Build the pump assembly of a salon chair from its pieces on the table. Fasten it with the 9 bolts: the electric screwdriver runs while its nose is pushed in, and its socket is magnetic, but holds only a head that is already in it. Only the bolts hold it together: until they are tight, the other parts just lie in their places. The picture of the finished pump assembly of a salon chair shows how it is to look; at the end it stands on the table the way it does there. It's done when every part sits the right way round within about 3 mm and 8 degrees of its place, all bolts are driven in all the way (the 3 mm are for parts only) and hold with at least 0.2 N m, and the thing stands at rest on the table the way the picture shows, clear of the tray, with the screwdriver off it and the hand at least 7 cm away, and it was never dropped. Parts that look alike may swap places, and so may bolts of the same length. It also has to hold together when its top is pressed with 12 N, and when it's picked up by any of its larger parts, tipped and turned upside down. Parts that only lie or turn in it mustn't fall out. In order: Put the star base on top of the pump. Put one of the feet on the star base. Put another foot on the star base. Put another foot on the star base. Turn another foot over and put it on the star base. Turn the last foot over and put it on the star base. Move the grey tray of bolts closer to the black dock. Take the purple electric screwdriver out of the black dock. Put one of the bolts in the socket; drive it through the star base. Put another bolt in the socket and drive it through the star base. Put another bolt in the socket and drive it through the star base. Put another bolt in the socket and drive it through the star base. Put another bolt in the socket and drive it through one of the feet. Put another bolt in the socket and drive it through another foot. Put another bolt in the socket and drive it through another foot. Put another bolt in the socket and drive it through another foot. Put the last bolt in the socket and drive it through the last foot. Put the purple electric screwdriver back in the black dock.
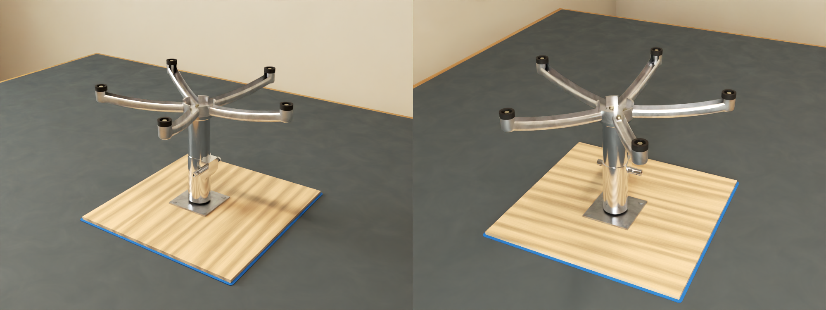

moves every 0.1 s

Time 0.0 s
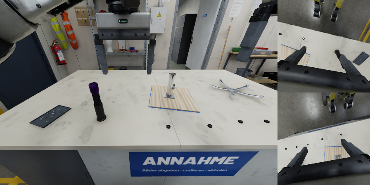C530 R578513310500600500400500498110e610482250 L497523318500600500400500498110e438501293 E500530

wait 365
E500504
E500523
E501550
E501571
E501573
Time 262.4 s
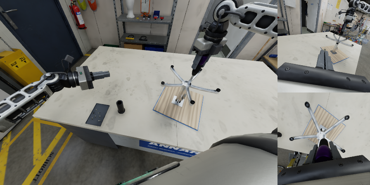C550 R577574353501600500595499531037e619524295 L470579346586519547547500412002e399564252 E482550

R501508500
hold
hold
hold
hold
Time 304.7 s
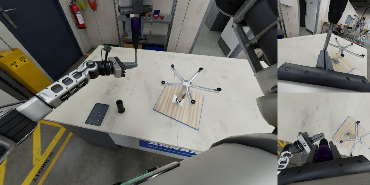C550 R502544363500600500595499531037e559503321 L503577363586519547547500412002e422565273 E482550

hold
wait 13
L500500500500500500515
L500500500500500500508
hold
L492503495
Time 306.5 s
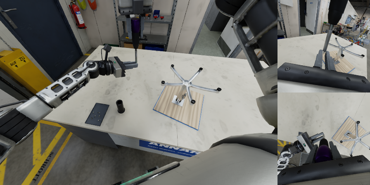C550 R502544363500600500595500531037e559503321 L503577363586519547547500412009e422565273 E482550

L481504490
L470502484
L463500480
R510501499 L460507477495500503500
R523504498 L462516475488499508500e464480481
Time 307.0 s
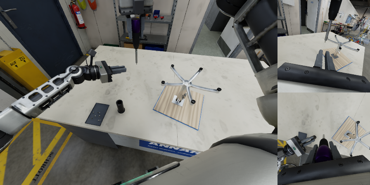C550 R504545363501600500595499532037e561504321 L486579354586522547548499412009e409565263 E482550

R536507496 L467526475481497513500
R544509495 L470535476476495517500
R548510494 L471540476474493520500
R549511494 L471540476474491521500
R549510494 L470539475475489521500
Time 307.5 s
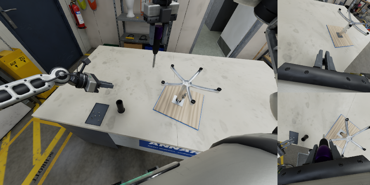C550 R527550360500600501595500531037e584508317 L469598340567565536561480423009e396546260 E482550

R549510493 L469538474476488522500
R549510493e538508481 L469537474477487523500
R549511494 L469536475479486524500
R548511494 L469535475481485524500
R548511494 L470534476483484524500e517491519
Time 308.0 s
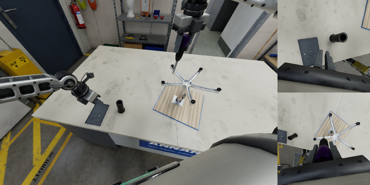C550 R554557357500600501595500532037e605514307 L452619326524596513586485451009e399535266 E482550

R544510495e525511479 L476532480487487520500
R539509495 L482530486491491514500
R527512497 L490528491495495508500
R515518498 L496526496
R507516500 L499519500
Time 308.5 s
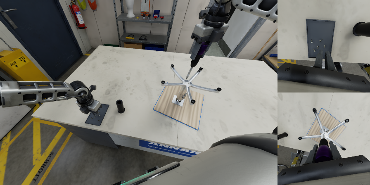C550 R572564355500600500595500532037e615519298 L443635319500600500594500466009e406538273 E482550

R502512500 L500514500500500500500
R500506499 L501507499
hold
L500500500
hold
hold
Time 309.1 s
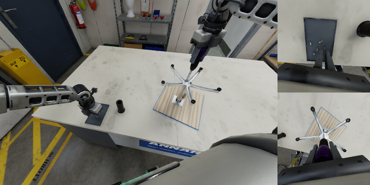C550 R573568355500600500595500531037e616520298 L444638319500600500594500466009e407541273 E482550

hold
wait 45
R500501500 L500505500500499500500
R499504500 L501511500500497500503
R499505500 L501513500500497500503
R500504500 L500510500500499500496
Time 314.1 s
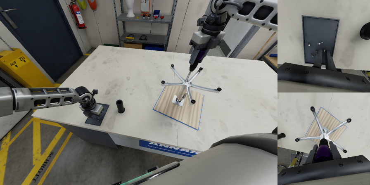C550 R573569355500600500595500531037e616521298 L444643319500600500595500469012e408543273 E482550

L500506499
R501500500
hold
R500499499
R499499499
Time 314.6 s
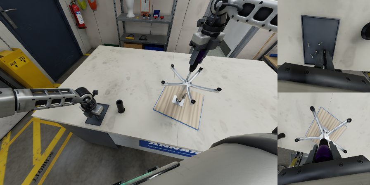C550 R573570355500600501595500531037e616521297 L444643319500600500595500469006e409544274 E482550

R497499500
R498499501
R500499502
hold
R500500500
